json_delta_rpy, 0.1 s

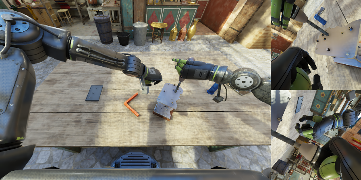R 487 -216 293, 95 16 -28, -17 98 -2, 0, tips 15 43 122, 21 49 125, 4 44 121, -12 47 122, -27 89 109. L 476 -98 177, 27 -3 -96, -30 95 -12, 4, tips 17 -33 107, 18 -61 108, 7 -43 74, -10 -40 66, -21 -39 60. Base. Head 0 50. Camera 99 -2 580, 64 0 -77, 0 -100 0

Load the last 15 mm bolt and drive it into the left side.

{"right": {"position": {"x": -0.3, "y": -0.6, "z": -0.2}}}
